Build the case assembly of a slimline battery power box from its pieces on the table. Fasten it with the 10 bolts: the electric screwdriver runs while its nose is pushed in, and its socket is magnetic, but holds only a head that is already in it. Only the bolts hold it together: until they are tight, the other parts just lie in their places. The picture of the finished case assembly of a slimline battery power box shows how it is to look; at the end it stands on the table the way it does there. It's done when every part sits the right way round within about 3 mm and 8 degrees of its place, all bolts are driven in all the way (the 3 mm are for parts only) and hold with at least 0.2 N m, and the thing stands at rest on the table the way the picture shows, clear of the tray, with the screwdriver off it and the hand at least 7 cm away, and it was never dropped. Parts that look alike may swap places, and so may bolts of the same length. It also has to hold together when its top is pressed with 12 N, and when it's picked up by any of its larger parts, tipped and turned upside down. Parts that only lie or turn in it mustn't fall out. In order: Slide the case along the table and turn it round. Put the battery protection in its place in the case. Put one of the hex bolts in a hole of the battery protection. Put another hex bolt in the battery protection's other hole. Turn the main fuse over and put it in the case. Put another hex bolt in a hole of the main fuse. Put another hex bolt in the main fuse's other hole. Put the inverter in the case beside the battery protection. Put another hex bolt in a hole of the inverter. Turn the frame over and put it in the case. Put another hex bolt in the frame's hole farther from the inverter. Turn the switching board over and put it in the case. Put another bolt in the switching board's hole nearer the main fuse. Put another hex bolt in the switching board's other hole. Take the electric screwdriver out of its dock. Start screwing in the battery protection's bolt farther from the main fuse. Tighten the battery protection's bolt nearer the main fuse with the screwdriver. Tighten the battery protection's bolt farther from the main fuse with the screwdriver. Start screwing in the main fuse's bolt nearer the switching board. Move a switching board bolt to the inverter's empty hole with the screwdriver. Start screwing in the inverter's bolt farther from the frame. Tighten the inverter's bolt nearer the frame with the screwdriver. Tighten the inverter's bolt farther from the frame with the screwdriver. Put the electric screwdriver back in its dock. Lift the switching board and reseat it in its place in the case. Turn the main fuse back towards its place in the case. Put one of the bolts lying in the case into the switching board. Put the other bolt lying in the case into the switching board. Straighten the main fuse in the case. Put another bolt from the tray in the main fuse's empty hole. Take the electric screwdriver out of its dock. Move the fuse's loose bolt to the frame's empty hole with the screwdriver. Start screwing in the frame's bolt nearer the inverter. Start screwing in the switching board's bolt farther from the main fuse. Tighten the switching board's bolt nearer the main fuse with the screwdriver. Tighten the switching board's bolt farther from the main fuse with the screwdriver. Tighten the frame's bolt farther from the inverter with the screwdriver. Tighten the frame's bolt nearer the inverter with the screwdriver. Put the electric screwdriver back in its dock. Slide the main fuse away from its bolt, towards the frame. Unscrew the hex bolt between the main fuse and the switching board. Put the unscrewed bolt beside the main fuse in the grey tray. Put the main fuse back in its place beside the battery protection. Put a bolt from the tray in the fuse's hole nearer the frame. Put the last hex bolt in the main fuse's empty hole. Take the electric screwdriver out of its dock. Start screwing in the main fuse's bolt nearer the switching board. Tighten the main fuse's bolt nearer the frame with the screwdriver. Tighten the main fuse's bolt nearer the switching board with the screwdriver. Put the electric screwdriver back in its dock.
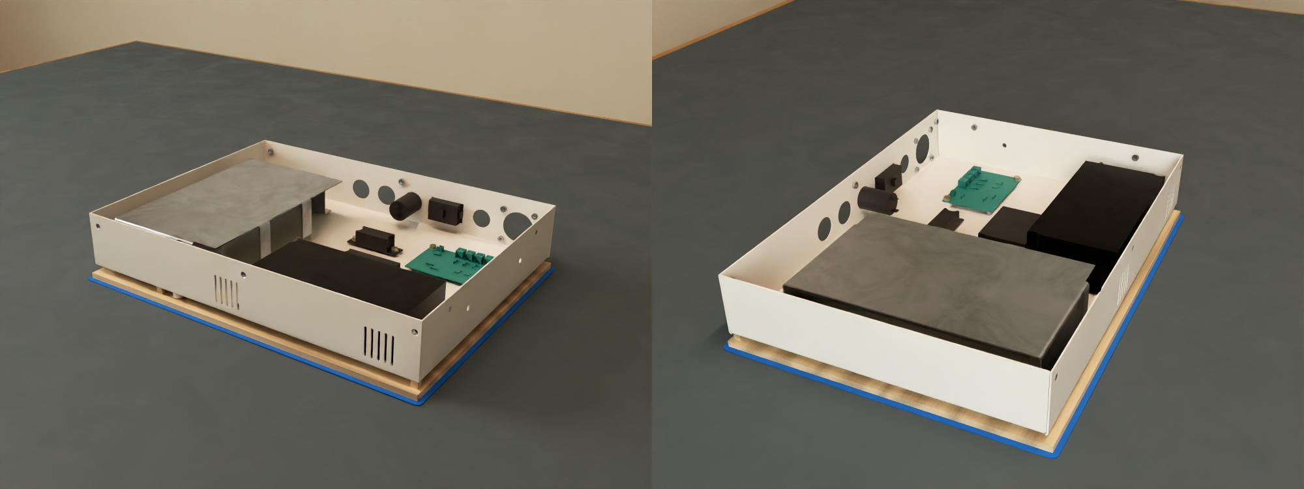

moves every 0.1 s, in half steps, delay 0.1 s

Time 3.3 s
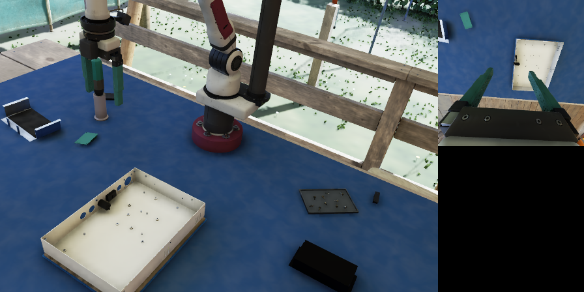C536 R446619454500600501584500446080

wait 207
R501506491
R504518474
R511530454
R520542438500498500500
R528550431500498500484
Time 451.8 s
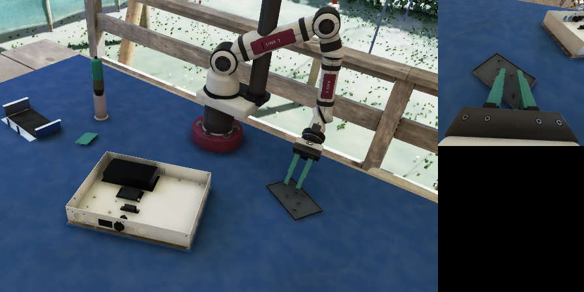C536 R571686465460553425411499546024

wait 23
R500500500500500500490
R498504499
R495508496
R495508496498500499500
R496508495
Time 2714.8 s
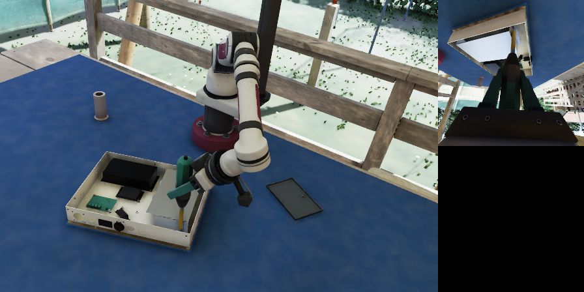C536 R491657421445575536446500416034

R471492499
R484494498
R494496498
hold
hold
hold
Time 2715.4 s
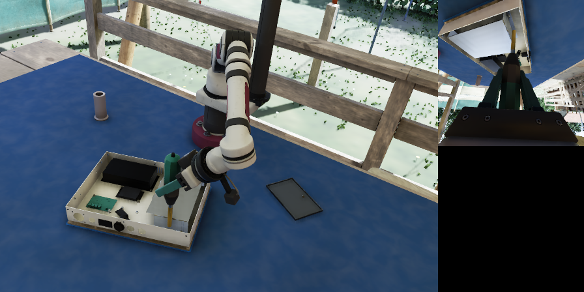C536 R485656421445575537445500417034

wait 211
R507500497
R521504495502500501500
R531508495503500502500
R534510495506500502500
R526510494
R516512499
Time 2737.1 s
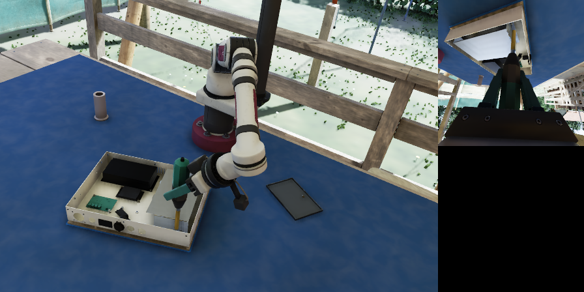C536 R491657420444573538445501417034

R507510500500500500500
R504506501
R502502501
hold
hold
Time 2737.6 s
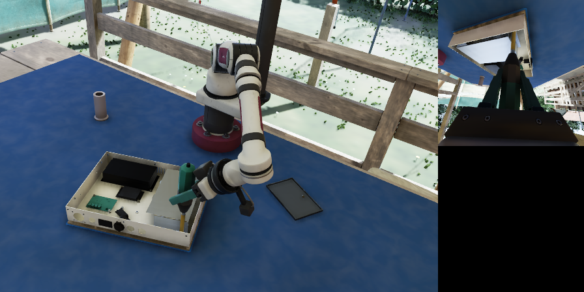C536 R493660420444573539445502417034

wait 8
R500500500
hold
R500498500
hold
hold
R500498500
hold
hold
hold
hold
R500496500
hold
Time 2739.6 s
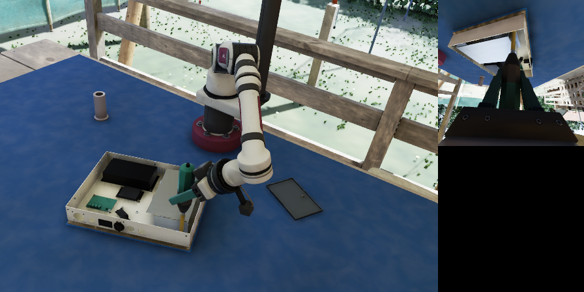C536 R493660420444573539445502417034

hold
hold
hold
hold
hold
hold
R502500501
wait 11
R500498500
hold
R499498502
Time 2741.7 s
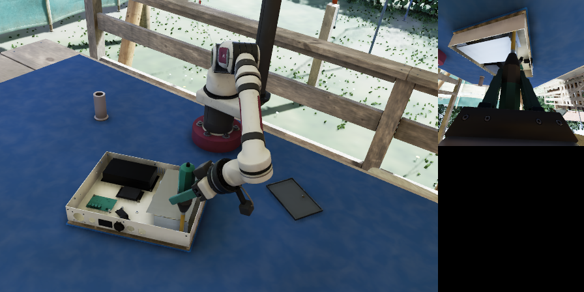C536 R493660420444573539445502417034

hold
R500498500
hold
hold
hold
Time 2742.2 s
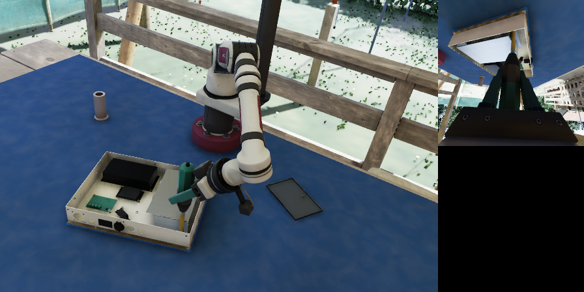C536 R493660420444573539445502417034

hold
hold
R501498498
hold
R501498498
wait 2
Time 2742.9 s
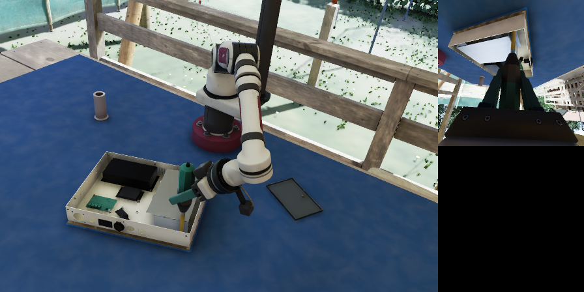C536 R493660420444573539445502417034

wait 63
R499500502
R499508502
R500510500
R500506500
hold
hold
hold
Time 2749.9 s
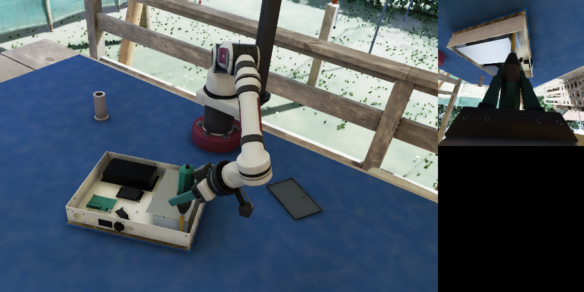C536 R493661420443573539445502417034

R500500500
R500498500
hold
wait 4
R500500500
hold
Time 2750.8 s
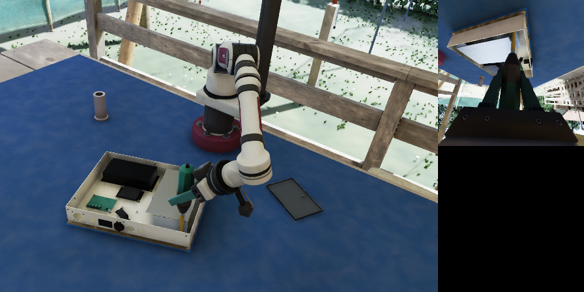C536 R493661420443573539445502417034

hold
hold
hold
hold
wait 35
R502498501
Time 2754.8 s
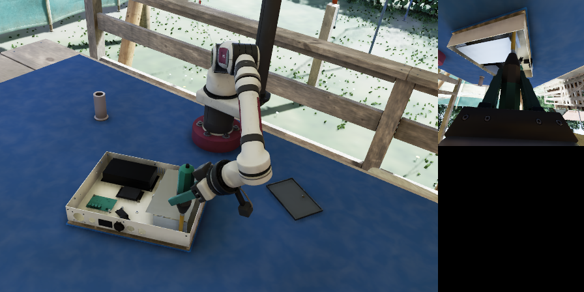C536 R492661420443573539445502417034

R502496501
R501496498
hold
R500500500
hold
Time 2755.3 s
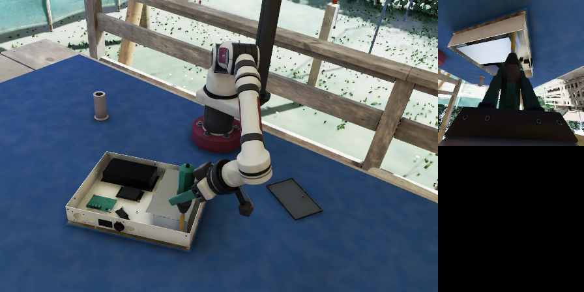C536 R493660420444573539445502417034

R499504502
R499508502
hold
hold
hold
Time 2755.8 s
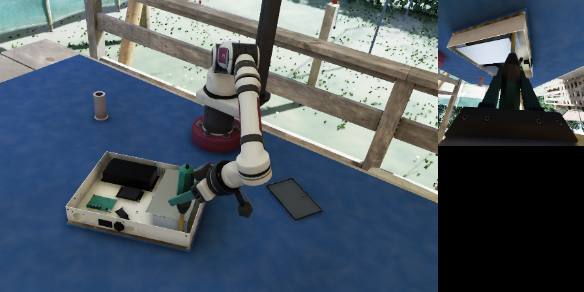C536 R492661420443573539445502417034

hold
hold
hold
R502500501
R503498500
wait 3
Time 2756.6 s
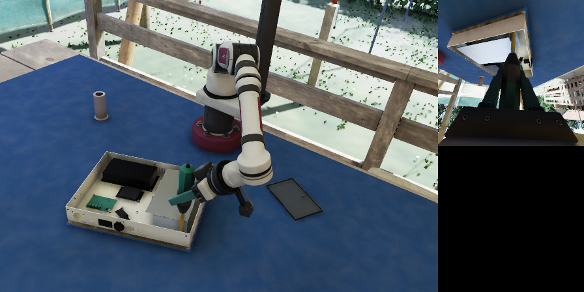C536 R493661420443572539445501417034

R500500500
hold
hold
hold
hold
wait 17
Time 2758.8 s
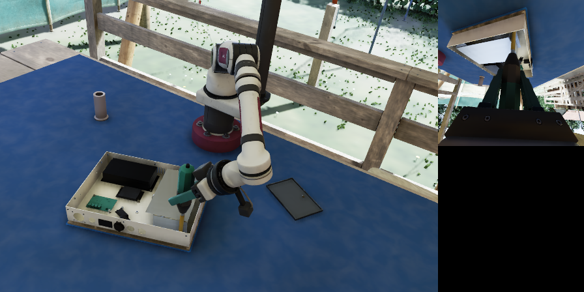C536 R493661420443573539445501417034

hold
hold
hold
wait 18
R502502501
hold
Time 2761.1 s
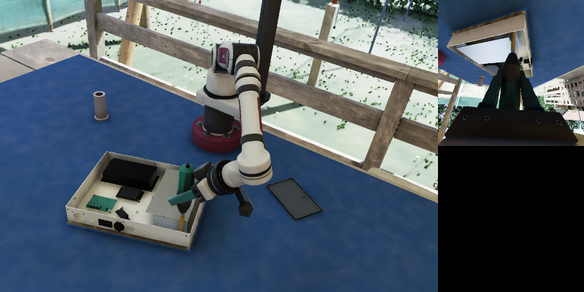C536 R493661420443573539445501417034

R502504501
R502506501
R502506501
hold
R500504500
hold
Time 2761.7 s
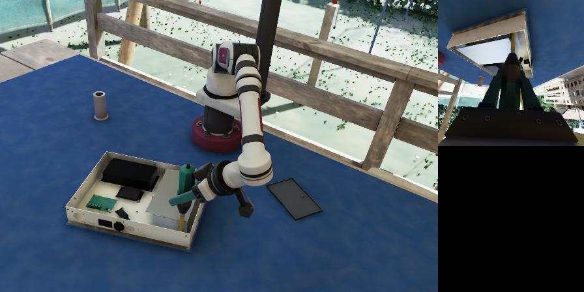C536 R493661420443572539445501417034

R502500501
R502496501
hold
hold
hold
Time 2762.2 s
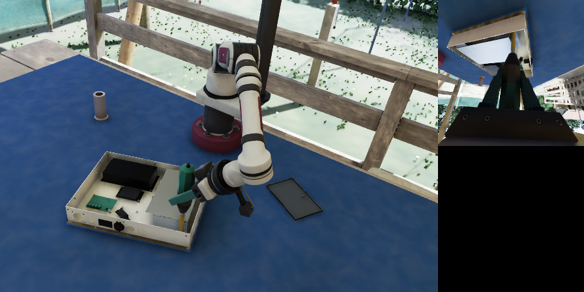C536 R493661420443572539445501417034

hold
hold
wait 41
R500500500
hold
R497498500
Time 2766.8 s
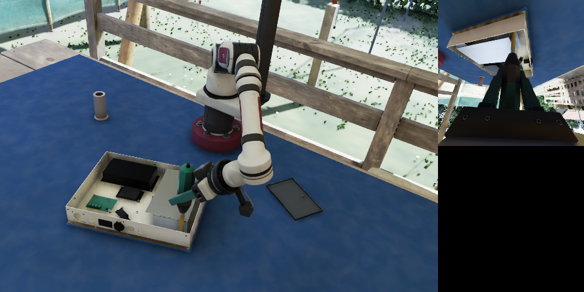C536 R493661420443572539445501417034

hold
hold
hold
hold
hold
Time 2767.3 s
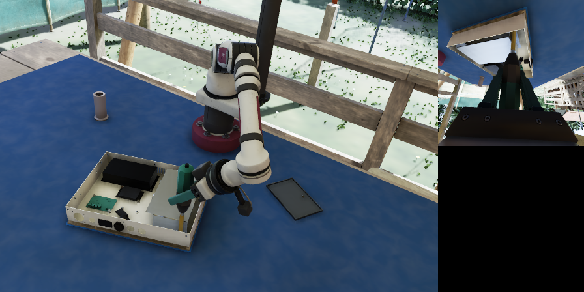C536 R492661420444573539445502417034

hold
hold
hold
hold
hold
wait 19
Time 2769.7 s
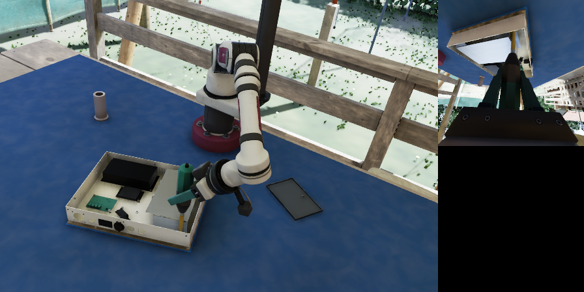C536 R492661420444573539445502417034

hold
hold
hold
hold
hold
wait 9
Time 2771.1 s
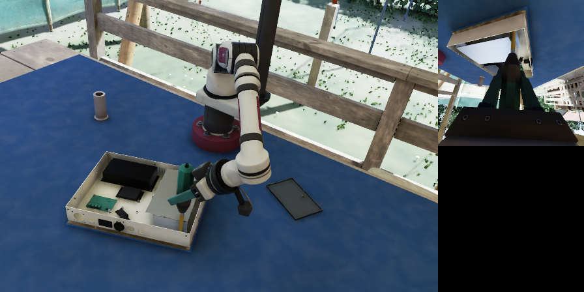C536 R492661420444573539445502417034

hold
hold
hold
hold
hold
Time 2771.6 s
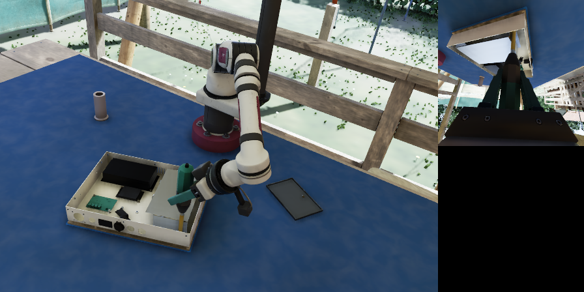C536 R492661420444573539445502417034

hold
hold
hold
hold
hold
hold
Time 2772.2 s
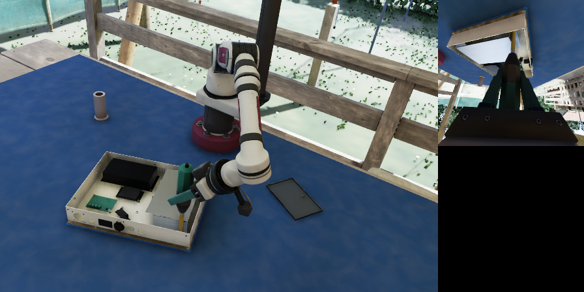C536 R492661420444573539445502417034

hold
hold
hold
hold
hold
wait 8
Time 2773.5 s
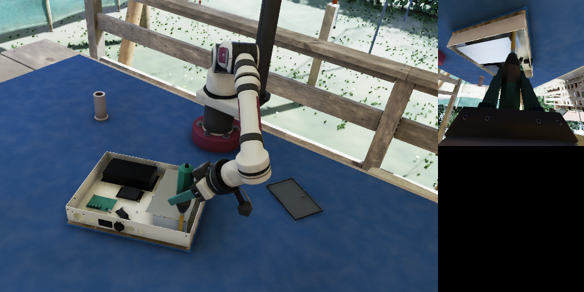C536 R492661420444573539445502417034

hold
hold
hold
hold
hold
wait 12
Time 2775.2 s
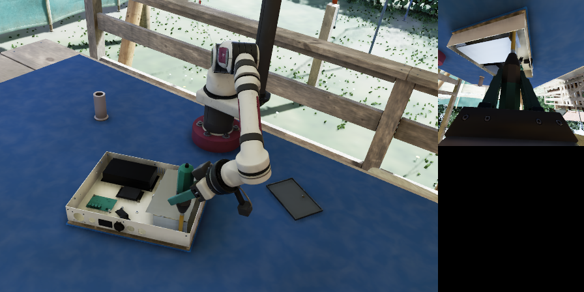C536 R492661420444573539445502417034

hold
hold
hold
hold
hold
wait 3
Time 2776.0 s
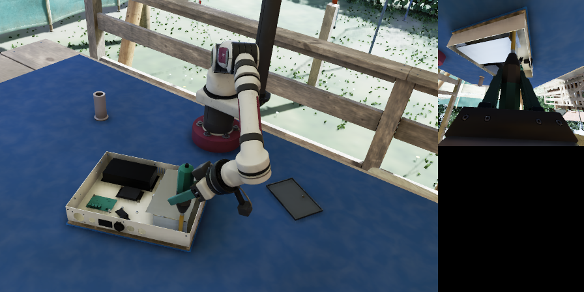C536 R492661420444573539445502417034

hold
hold
hold
hold
hold
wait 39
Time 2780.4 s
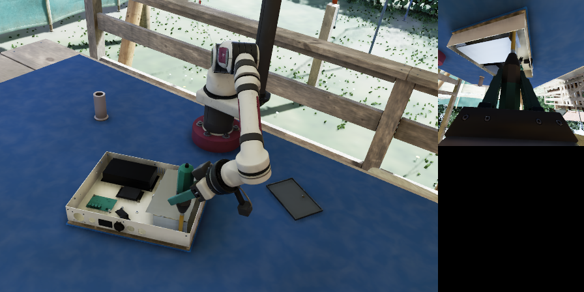C536 R492661420444573539445502417034

hold
hold
hold
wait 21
R501496498
hold
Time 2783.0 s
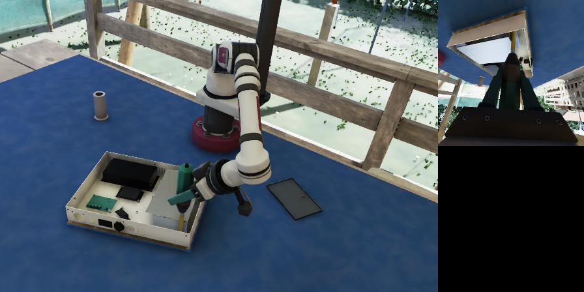C536 R492661420444573539445502417034

R502496501
R502496501
hold
R503498500
hold
